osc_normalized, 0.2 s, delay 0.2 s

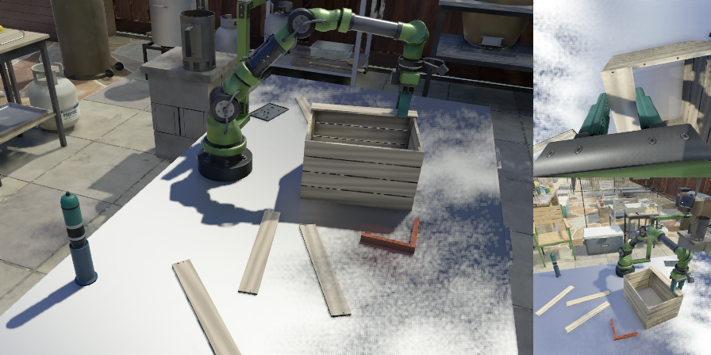R 487 182 211, 0 0 -100, 19 -98 0, 41. Camera 542 -1176 745, -28 81 -51, 94 34 3

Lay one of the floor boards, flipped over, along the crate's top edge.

[0.001, 0.002, -0.011, 0.000, 0.000, 0.000, 0.33]
